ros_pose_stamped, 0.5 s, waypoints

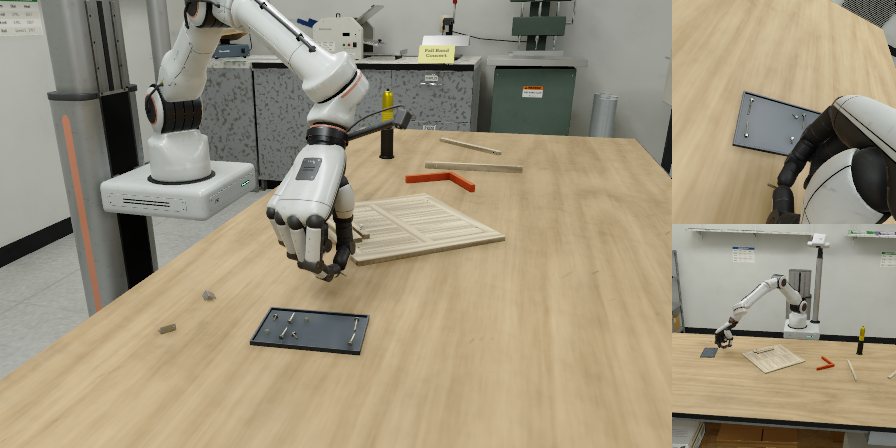R 624 -485 800, 15 12 -98, -23 -96 -15, 0, tips 25 55 155, 26 77 157, 9 62 97, -14 58 86, -30 57 78. Base. Camera 856 -1237 1167, -28 90 -34, 96 29 -1
pose: {position: {x: 0.6241, y: -0.4846, z: 0.7999}, orientation: {x: -0.988, y: 0.123, z: -0.069, w: 0.067}}
gripper: {position: 0.0000}
thumb: {thumb_x: 0.0247, thumb_y: 0.0551, thumb_z: 0.1546}
index: {index_x: 0.0264, index_y: 0.0766, index_z: 0.1569}
middle: {middle_x: 0.0094, middle_y: 0.0622, middle_z: 0.0968}
ring: {ring_x: -0.0137, ring_y: 0.0585, ring_z: 0.0862}
little: {little_x: -0.0304, little_y: 0.0573, little_z: 0.0784}
base: {forward: 0.0000, left: 0.0000, turn_left: 0.000}

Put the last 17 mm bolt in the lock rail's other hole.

pose: {position: {x: 0.6098, y: -0.4185, z: 0.8077}, orientation: {x: -0.952, y: 0.278, z: -0.008, w: 0.124}}
thumb: {thumb_x: 0.0248, thumb_y: 0.0569, thumb_z: 0.1538}
index: {index_x: 0.0267, index_y: 0.0743, index_z: 0.1557}
middle: {middle_x: 0.0093, middle_y: 0.0618, middle_z: 0.0973}
ring: {ring_x: -0.0138, ring_y: 0.0587, ring_z: 0.0858}
little: {little_x: -0.0296, little_y: 0.0569, little_z: 0.0792}
base: {forward: 0.0000, left: 0.0001, turn_left: 0.000}
